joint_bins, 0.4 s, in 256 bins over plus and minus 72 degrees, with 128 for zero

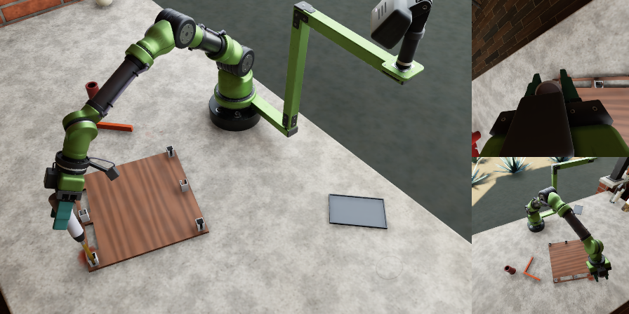R joints -16 42 -2 69 -6 41 18, 626 174 160, 54 17 -83, -19 -93 -31, 39. Camera 659 857 970, -41 -54 -74, -79 61 0

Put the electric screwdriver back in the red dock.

128 128 128 128 128 129 128 79
